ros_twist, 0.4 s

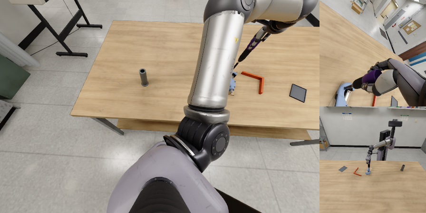R 189 -697 227, 6 3 -100, 25 -97 -1, 26, tips 13 18 105, 20 55 105, 5 57 105, -8 36 47. Base. Head -40 64. Camera 97 -41 560, 34 -28 -90, -64 -77 0

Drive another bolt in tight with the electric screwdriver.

twist: {linear: {x: 0.000, y: 0.001, z: -0.001}, angular: {x: -0.01, y: 0.00, z: -0.02}}
gripper: {position: 0.011}
thumb: {thumb_x: -0.003, thumb_y: -0.002, thumb_z: 0.002}
index: {index_x: 0.000, index_y: 0.000, index_z: 0.000}
middle: {middle_x: 0.000, middle_y: 0.000, middle_z: 0.000}
ring: {ring_x: 0.000, ring_y: 0.000, ring_z: 0.000}
cmd_vel: {linear: {x: 0.000, y: 0.000}, angular: {z: 0.000}}
head: {pan: 0.00, tilt: 0.00}
